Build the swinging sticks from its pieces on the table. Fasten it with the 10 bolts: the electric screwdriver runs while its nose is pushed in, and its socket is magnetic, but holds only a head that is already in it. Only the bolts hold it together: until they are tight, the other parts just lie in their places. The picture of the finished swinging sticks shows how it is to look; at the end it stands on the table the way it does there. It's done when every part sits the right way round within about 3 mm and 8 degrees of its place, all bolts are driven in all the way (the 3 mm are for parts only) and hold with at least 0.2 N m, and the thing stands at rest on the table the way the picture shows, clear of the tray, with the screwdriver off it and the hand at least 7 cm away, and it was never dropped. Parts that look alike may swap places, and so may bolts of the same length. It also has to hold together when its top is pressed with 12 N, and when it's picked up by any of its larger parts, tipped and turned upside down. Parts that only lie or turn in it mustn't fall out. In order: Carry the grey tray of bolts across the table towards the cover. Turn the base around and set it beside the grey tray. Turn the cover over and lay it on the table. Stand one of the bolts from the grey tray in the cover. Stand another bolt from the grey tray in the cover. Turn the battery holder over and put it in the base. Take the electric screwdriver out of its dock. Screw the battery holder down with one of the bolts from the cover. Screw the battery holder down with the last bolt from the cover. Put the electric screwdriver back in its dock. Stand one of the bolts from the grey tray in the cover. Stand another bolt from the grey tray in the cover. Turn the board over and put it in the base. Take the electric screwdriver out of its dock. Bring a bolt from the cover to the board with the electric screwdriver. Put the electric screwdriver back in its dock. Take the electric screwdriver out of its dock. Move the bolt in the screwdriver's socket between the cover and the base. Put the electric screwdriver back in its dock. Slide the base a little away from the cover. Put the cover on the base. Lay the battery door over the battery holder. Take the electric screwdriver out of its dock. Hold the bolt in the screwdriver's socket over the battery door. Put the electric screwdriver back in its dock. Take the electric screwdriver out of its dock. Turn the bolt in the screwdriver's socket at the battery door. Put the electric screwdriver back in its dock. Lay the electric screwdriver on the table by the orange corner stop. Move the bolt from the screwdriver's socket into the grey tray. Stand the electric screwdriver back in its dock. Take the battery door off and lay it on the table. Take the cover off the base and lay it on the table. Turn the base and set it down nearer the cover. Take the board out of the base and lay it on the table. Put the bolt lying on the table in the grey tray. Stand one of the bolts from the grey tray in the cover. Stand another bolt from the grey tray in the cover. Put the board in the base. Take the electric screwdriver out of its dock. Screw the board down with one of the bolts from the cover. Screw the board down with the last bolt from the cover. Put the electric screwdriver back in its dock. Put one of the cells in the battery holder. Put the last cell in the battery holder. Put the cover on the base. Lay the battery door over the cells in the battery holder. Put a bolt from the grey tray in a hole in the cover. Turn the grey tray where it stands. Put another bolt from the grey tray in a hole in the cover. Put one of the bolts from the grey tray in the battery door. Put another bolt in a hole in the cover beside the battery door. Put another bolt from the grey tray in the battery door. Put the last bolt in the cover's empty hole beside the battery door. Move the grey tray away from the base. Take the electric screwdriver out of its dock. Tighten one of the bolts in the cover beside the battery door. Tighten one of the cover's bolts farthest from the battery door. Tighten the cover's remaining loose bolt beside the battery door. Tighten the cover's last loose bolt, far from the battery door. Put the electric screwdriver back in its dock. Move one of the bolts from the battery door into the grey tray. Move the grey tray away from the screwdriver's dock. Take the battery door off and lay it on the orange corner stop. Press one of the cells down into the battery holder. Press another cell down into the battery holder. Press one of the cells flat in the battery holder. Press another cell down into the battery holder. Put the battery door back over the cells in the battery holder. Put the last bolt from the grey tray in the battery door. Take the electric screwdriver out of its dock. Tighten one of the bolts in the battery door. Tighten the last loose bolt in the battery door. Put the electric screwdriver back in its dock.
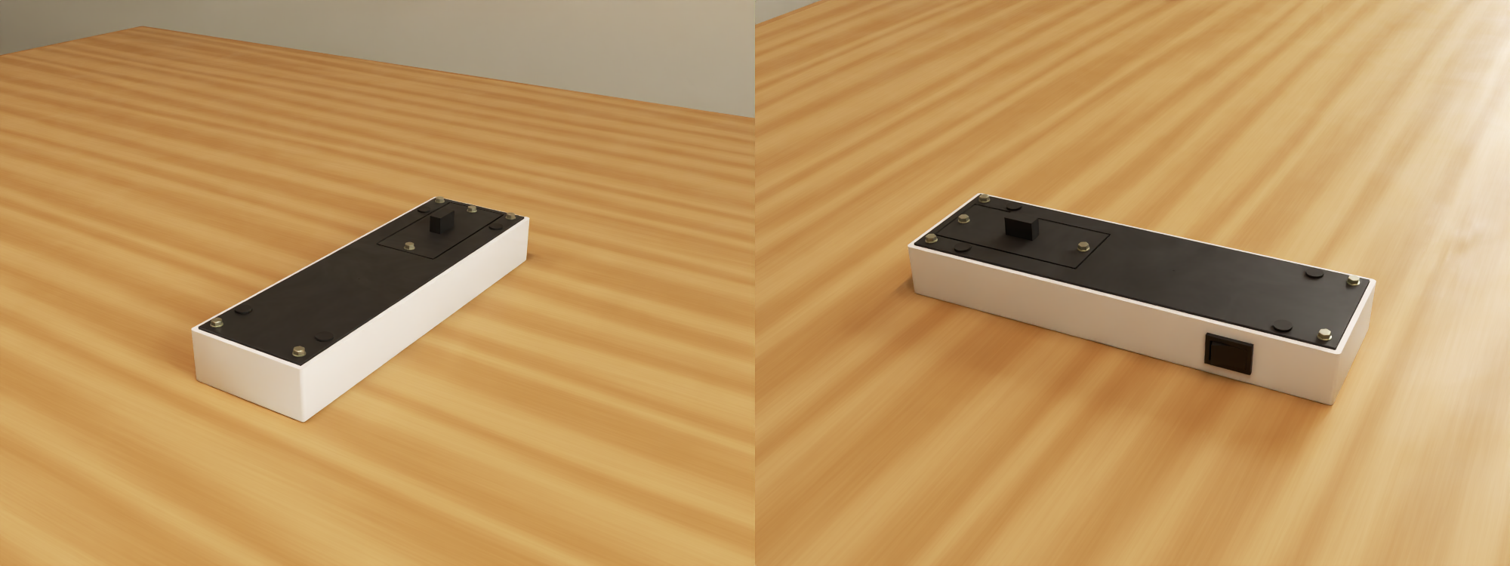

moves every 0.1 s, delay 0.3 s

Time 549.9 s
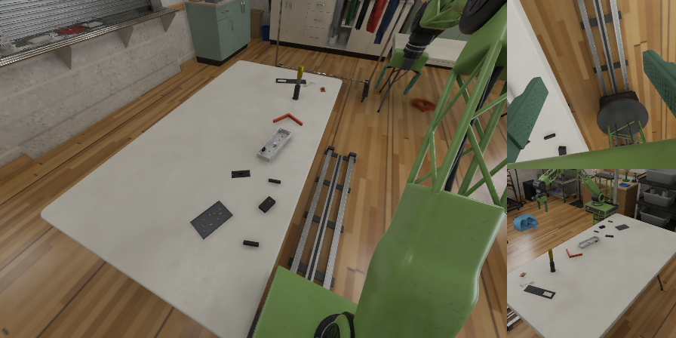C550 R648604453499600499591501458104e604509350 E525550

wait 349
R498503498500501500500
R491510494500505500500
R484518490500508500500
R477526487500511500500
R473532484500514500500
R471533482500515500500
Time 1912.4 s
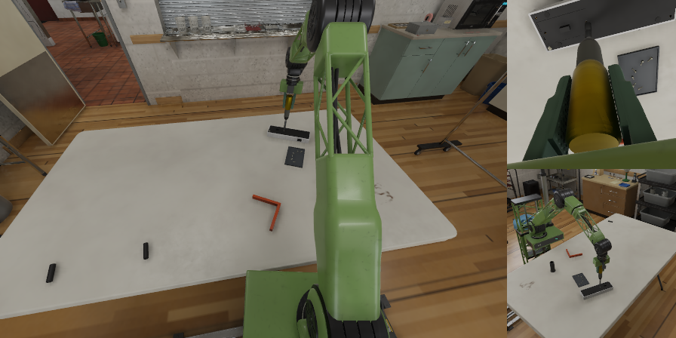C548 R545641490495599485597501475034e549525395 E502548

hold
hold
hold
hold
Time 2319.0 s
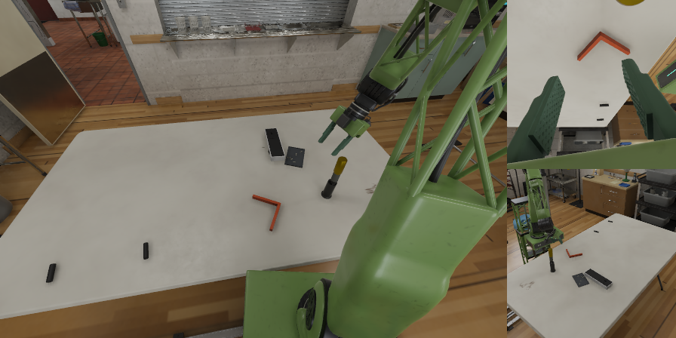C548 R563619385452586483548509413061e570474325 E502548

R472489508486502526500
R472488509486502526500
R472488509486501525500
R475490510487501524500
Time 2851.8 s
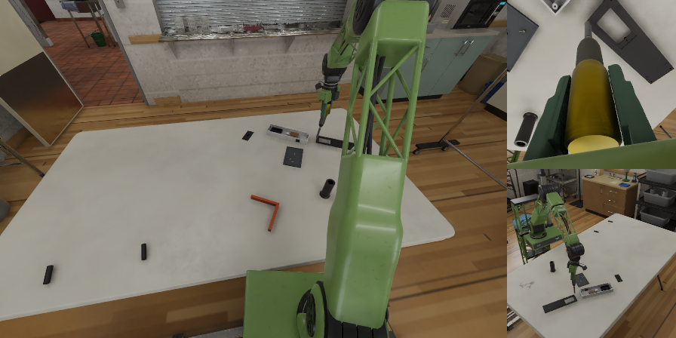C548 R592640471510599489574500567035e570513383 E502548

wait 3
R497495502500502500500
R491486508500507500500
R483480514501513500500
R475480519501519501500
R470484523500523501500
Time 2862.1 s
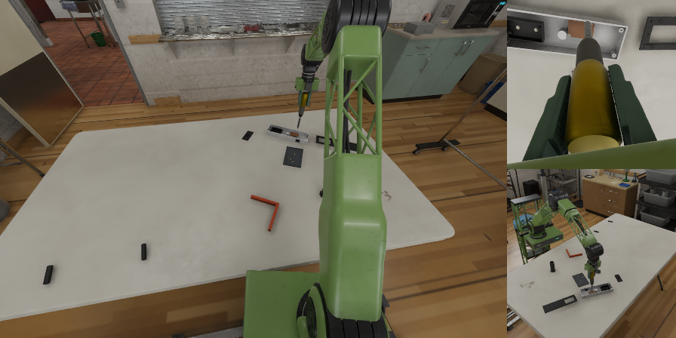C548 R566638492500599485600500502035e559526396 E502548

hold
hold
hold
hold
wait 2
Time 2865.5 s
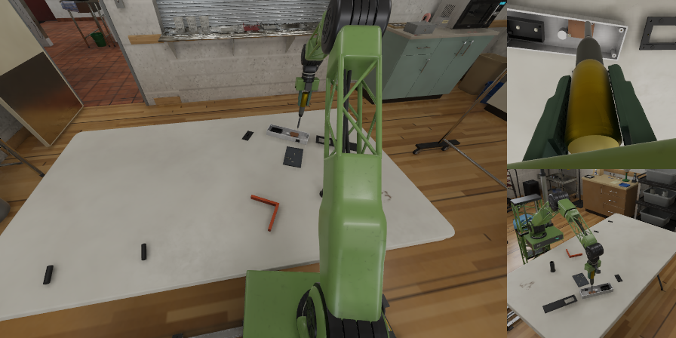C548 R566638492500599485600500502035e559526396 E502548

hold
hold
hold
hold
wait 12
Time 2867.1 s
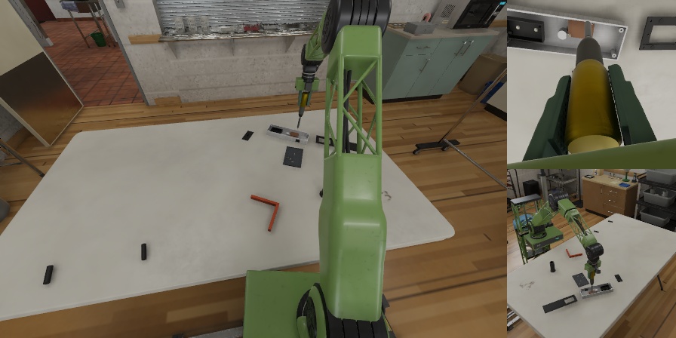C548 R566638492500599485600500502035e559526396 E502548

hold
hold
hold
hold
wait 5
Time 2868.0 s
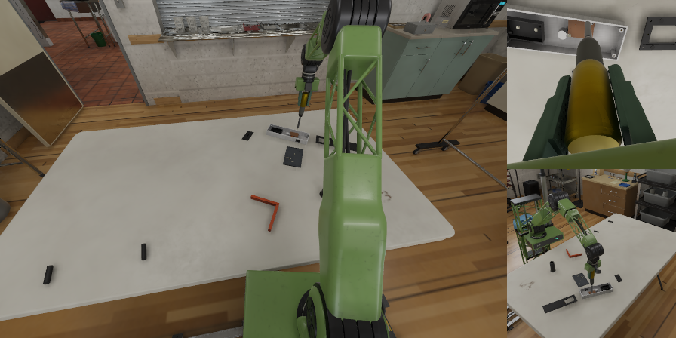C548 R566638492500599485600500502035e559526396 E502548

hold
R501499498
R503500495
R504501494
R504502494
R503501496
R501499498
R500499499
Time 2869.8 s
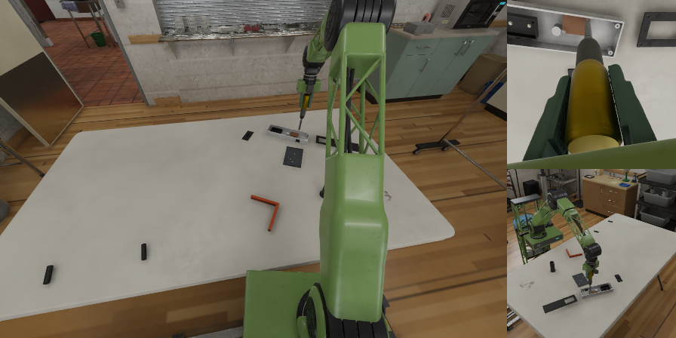C548 R568639489500599485600500502035e560525395 E502548

R500504499
hold
hold
hold
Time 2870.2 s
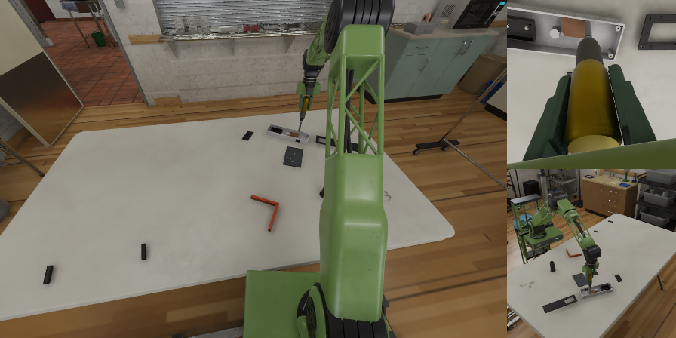C548 R568643489500599485600500502035e560526396 E502548

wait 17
R499499500
hold
R499499500
hold
hold
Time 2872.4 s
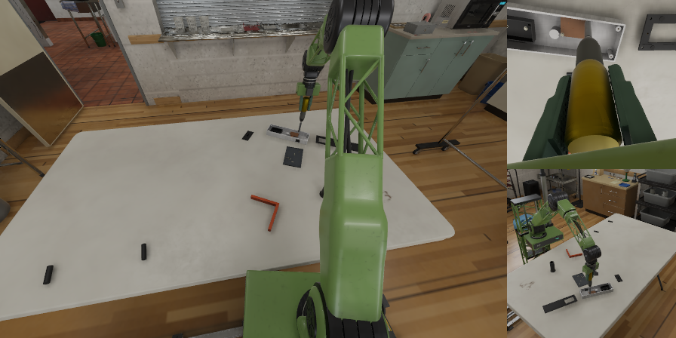C548 R568644489500599485600500502035e560526396 E502548

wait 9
R500500500
R501501499
R501501499
R500500500
R500501501
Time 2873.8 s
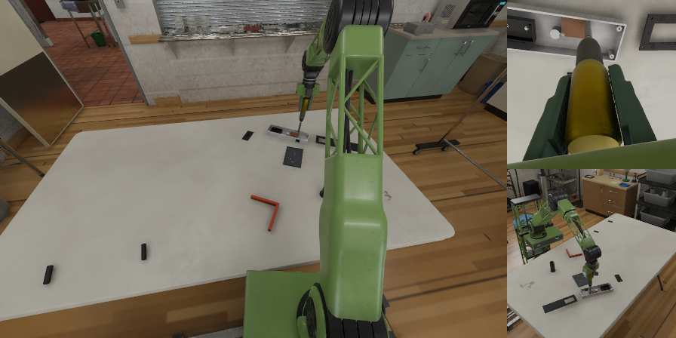C548 R568644489500599485600500502035e560526396 E502548

R500503501
hold
R500502500
R500500500
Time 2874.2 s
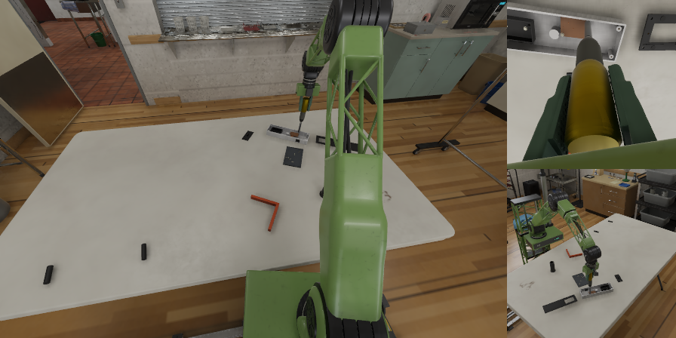C548 R568644489500599485600500502035e560527397 E502548

R500501500
hold
hold
hold
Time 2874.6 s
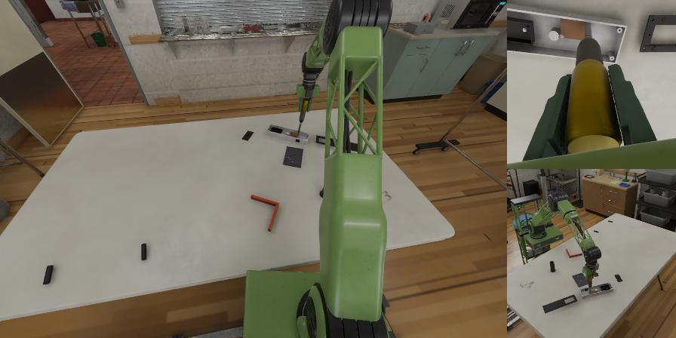C548 R568646489500599485600500502035e560527397 E502548

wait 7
R500502500
R500503500
R499504500
R499504500
R499504500
R500504500
R500504499
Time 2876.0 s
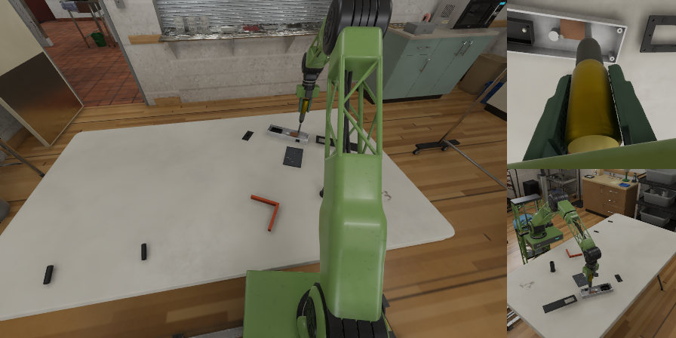C548 R568646489500599485600500502035e560527397 E502548

hold
hold
R500503500
hold
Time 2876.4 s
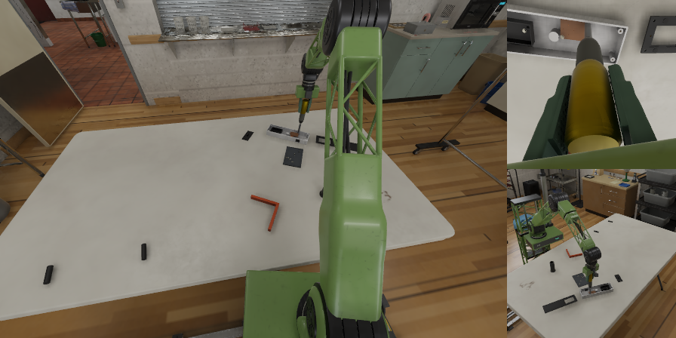C548 R568647489500599485600500502035e560527397 E502548

R500503499
hold
hold
R500503500
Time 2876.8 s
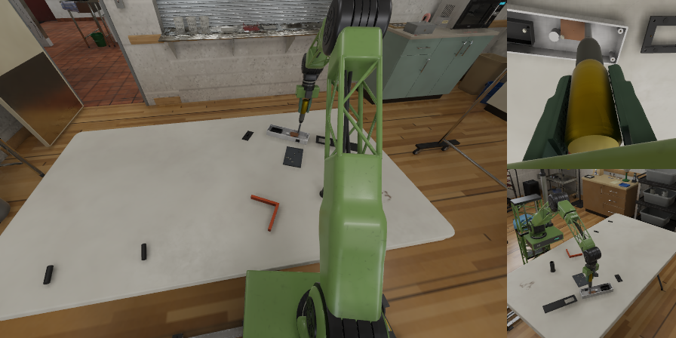C548 R568647489500599485600500502035e560527397 E502548

hold
R499503500
hold
R500504499
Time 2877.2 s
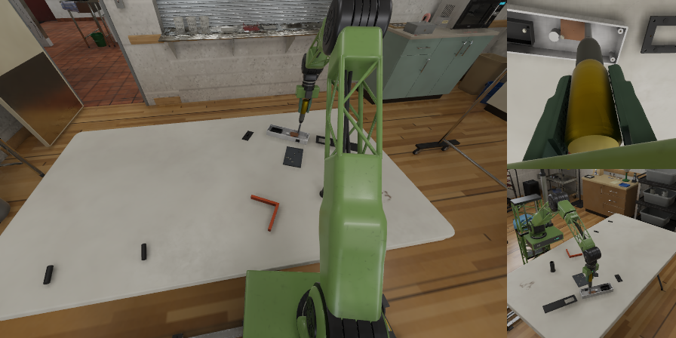C548 R568647489500599485600500502035e560527397 E502548

hold
R500503500
hold
hold
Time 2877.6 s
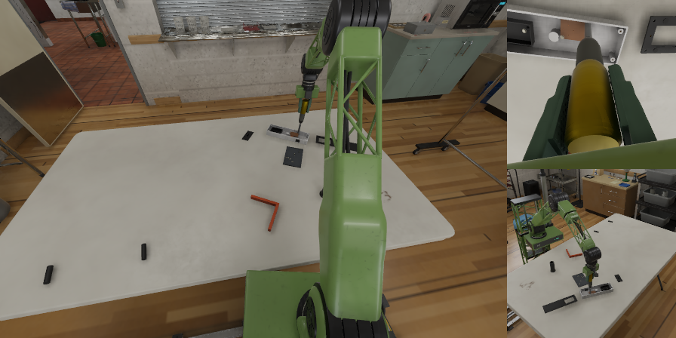C548 R568647489500599485600500502035e560527397 E502548

R500503500
hold
hold
hold
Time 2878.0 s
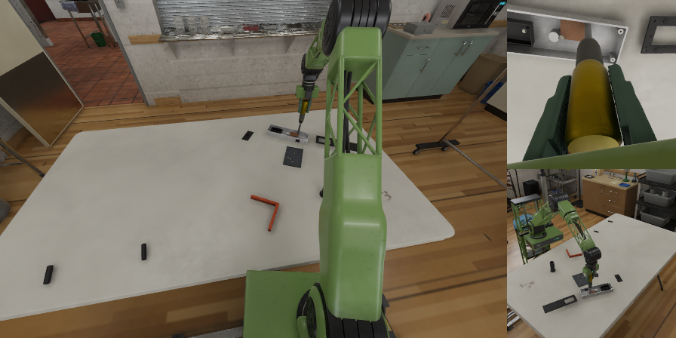C548 R568647489500599485600500502035e560527397 E502548

hold
hold
hold
hold
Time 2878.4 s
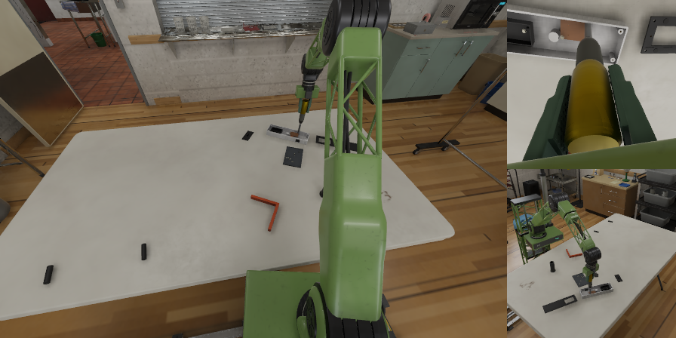C548 R568647489500599485600500502035e560528397 E502548

hold
hold
hold
hold
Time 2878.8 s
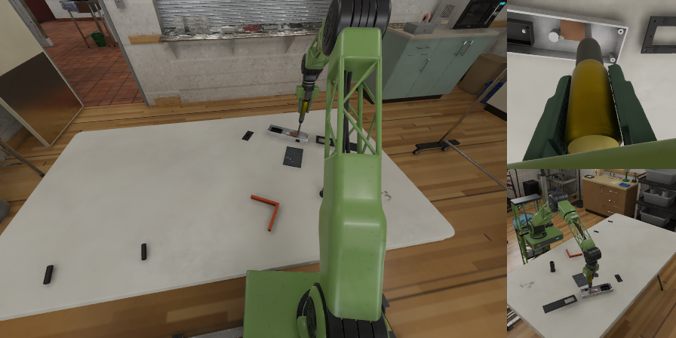C548 R568647489500599485600500502035e560528397 E502548

R500503500
R500504500
hold
R500504499
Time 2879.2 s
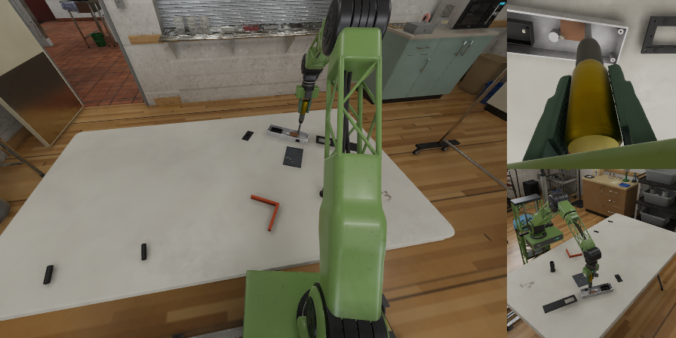C548 R568647489500599485600500502035e560528397 E502548

R500504499
R500504500
R500505500
hold
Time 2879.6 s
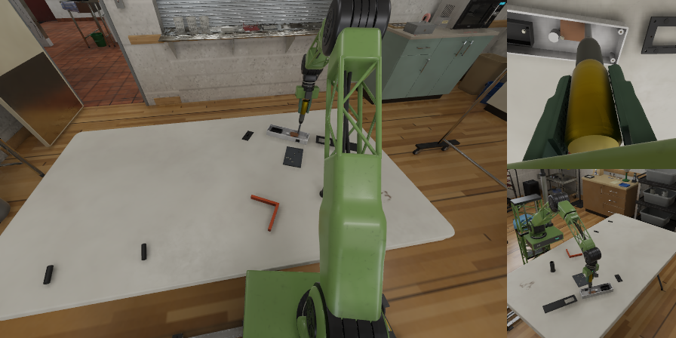C548 R568648489500599485600500502035e560528398 E502548

R499504499
hold
hold
hold
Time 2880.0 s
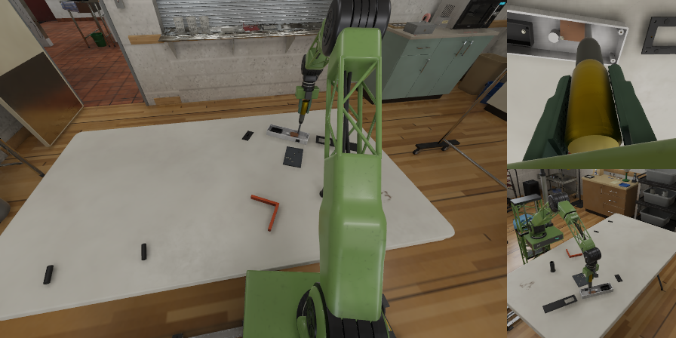C548 R568648489500599485600500502035e560528398 E502548

hold
hold
hold
R500503500500501501500
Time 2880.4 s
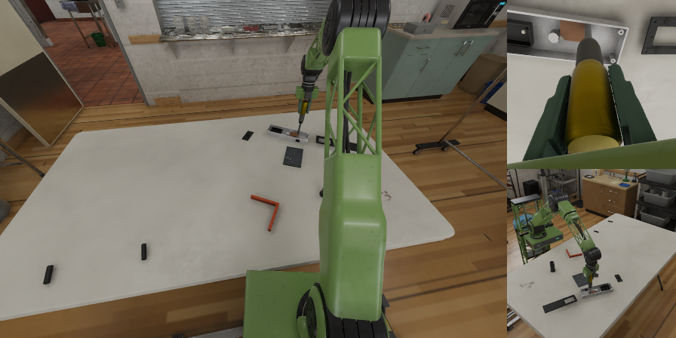C548 R568648489500599485600500502035e560528398 E502548

hold
hold
R499504500
hold
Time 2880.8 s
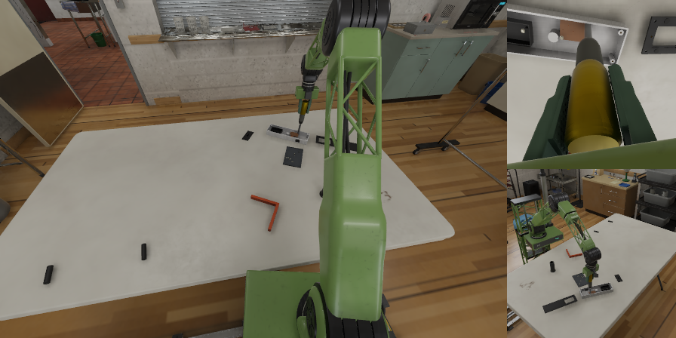C548 R568648489500599485600500502035e560528398 E502548

hold
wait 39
R499501499
R498498499
R497497499500500500500
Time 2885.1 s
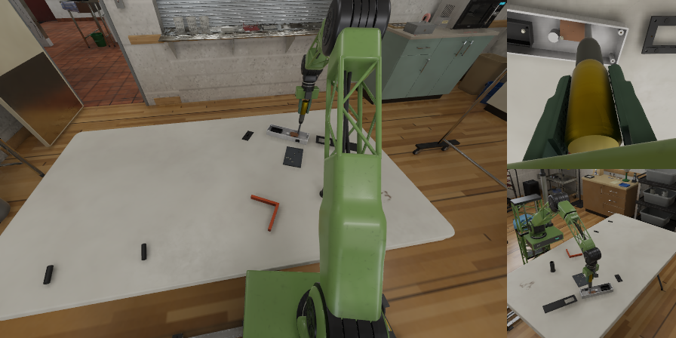C548 R568648489500599485600500501035e560528398 E502548

R495499500499500498500
R494500500499500497500
R494500501500500497500
R494500501500500497500
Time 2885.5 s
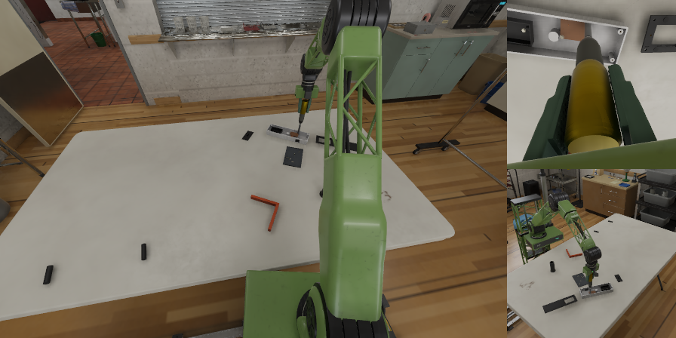C548 R567647489502599485600498501035e559527397 E502548

R492500501500500496500
R491500501500500494500
R490500501500500494500
R489501502500500494500
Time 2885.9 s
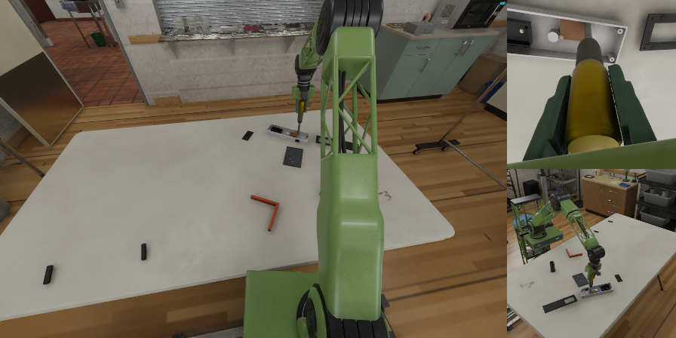C548 R565647489509598484600491501035e556527397 E502548

R489502502500500495500
R489502502499500495500
R489502501500500495500
R489502500500500495500
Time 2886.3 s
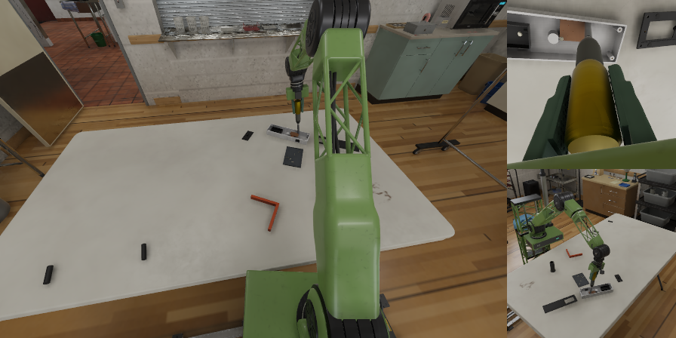C548 R561648489521596484598479501035e549528398 E502548

R489502500500500495500
R490503500499500495500
R489502500499500494500
R489503500499500494500
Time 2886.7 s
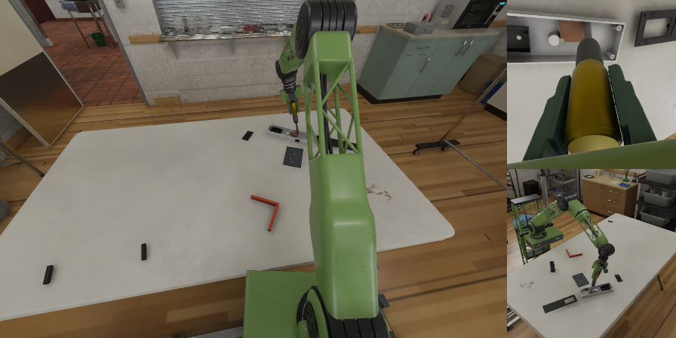C548 R557649490531594483595469502035e543530400 E502548

R491504500499500494500
R492505500499500493500
R490506500499500493500
R491504499499501494500
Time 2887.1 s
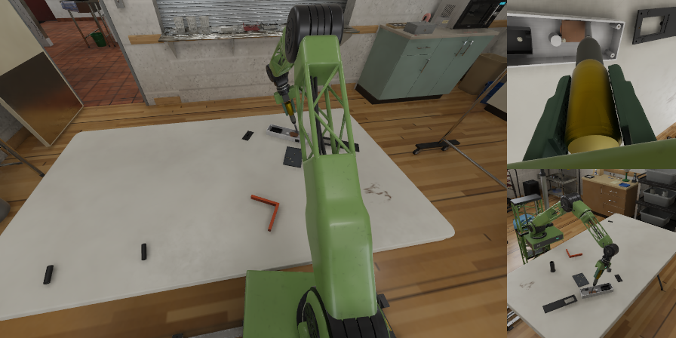C548 R553650490541589483591458502035e537533401 E502548

R493501499499501496500
R498496499499500501500
R503490500500500504500
R508483500501500508500
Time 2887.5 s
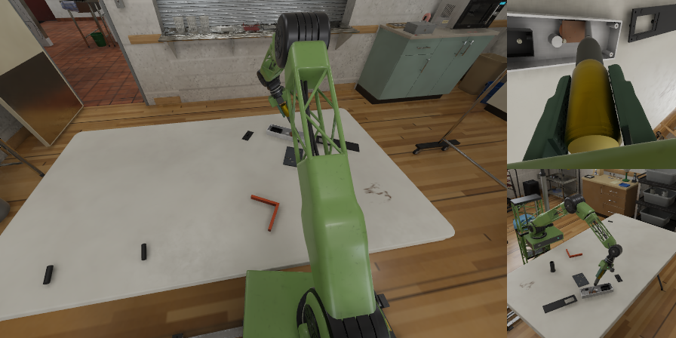C548 R549652490551584481585448502035e530537403 E502548

R513477500501500512500
R514476499501500513500
R511479499501500511500
R507486500501500507500
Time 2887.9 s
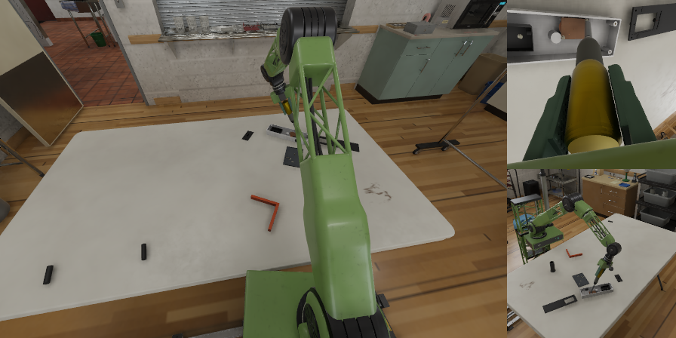C548 R551647490544588482590456502035e533534401 E502548

hold
R501497500500500501500
hold
hold
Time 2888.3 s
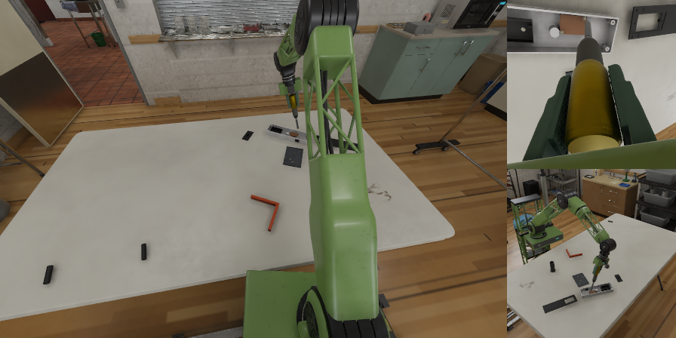C548 R555639490531594483595469501035e541527397 E502548

hold
hold
hold
hold
hold
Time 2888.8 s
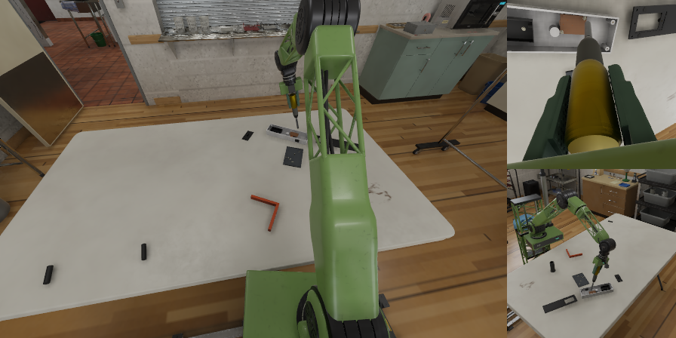C548 R556639490530594483595470501035e542526396 E502548

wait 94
R500499499
R502498491502504501500
R504496480504508501500
R508492468505512502500
R510490460506516502500
R512489455506518503500
R511489454506518503500
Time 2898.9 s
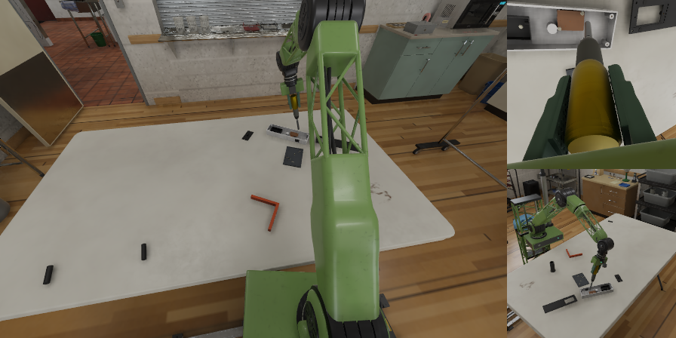C548 R556638485528595484595471495035e543522393 E502548

R512490454505519503500
R512490454505519503500
R511490454505519503500
R511488454505519504500
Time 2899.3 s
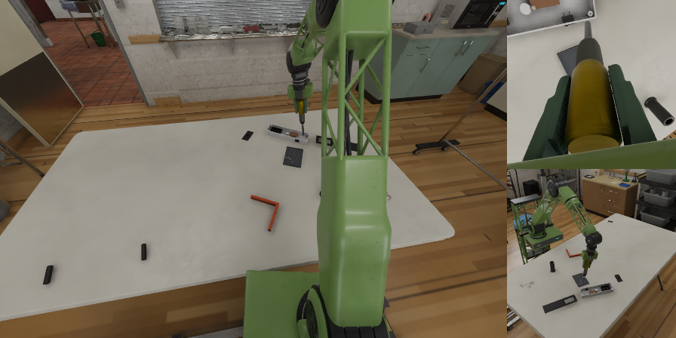C548 R561635466520597487592476467035e548507379 E502548

R511488454504519504500
R511489454503519504500
R509489454503519504500
R508488453503519504500
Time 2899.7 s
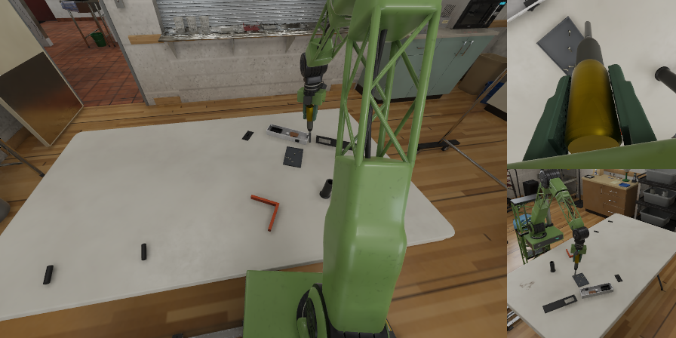C548 R567631446512599490579485440035e554493362 E502548

R509487453502519504500
R511488454502519505500
R510490453502519505500
R510491453501519504500
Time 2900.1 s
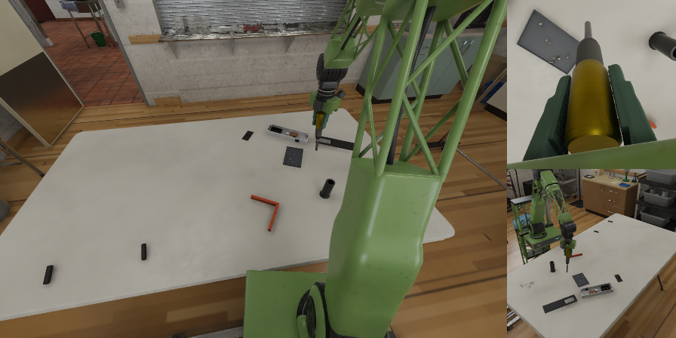C548 R571626425503600494558493419035e559483345 E502548

R510491454500519505500
R511490455500519505500
R511490458500518504500
R509491463500516504500
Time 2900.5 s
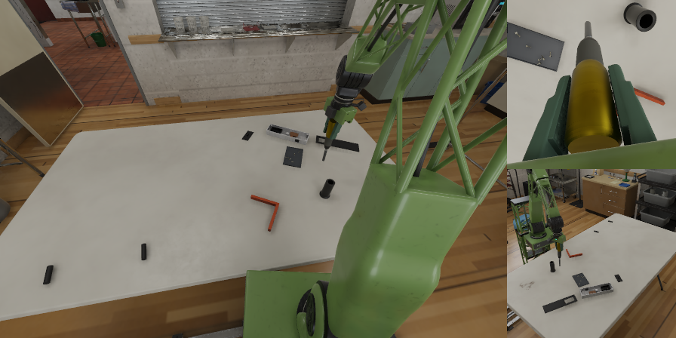C548 R576622404494600497532499405035e562474327 E502548

R507494473499512503500
R505496482499507502500
R503499491499504501500
R501499495500502501500
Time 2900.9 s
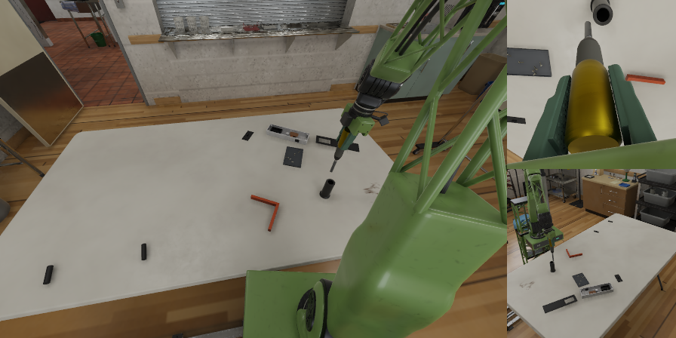C548 R580618386486599501504502400035e564469311 E502548

hold
hold
hold
hold
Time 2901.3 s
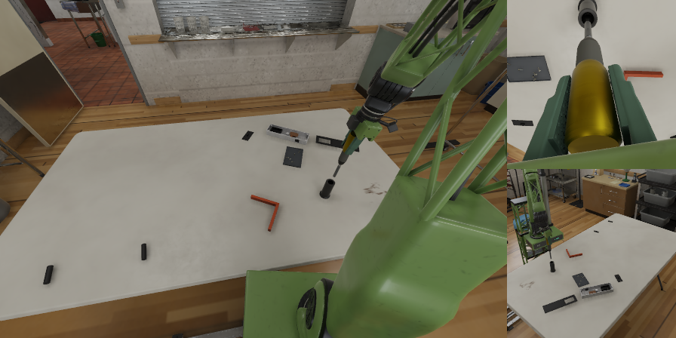C548 R581618381484599501496501400035e565468307 E502548

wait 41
R500505499
R500515499
R500524500
R500529499
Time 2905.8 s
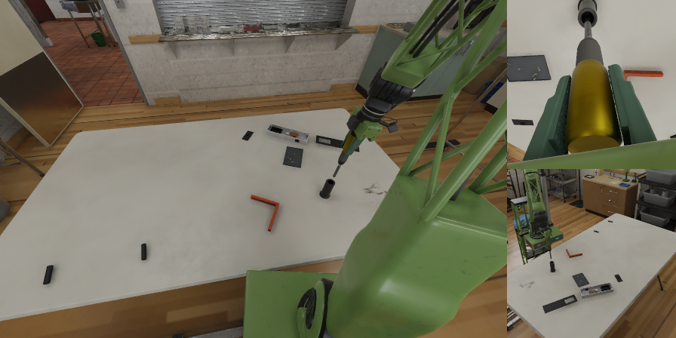C548 R581618381484599501496501400035e565468307 E502548

R500531498
R501531500
R500531501
R499530500
